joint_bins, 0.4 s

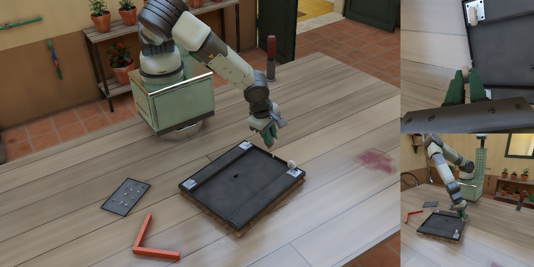R joints 21 57 48 117 -53 27 -134, 397 154 113, -4 29 -96, 23 -93 -29, 15. Camera 1191 -469 869, -73 35 -58, 48 87 -9

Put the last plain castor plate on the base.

91 92 46 148 85 35 165 0
